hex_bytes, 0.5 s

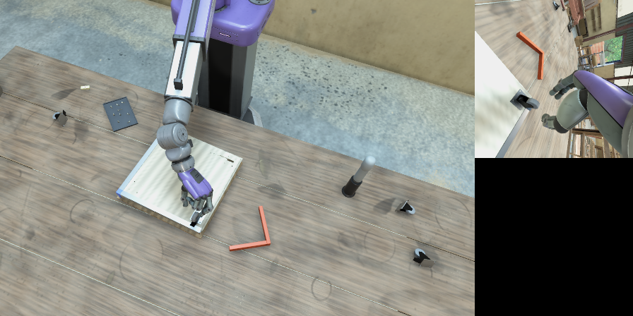R -73 973 435, -23 87 -43, 89 1 -46, 42, tips 15 18 122, 23 76 123, 6 76 123, -9 31 78, -18 32 70. Base. Camera 1107, 5 85 53, 100 -5 0

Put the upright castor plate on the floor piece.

7F67F48D17AF9BE7B38B9800800800800800800800800800800800800800800800800800800
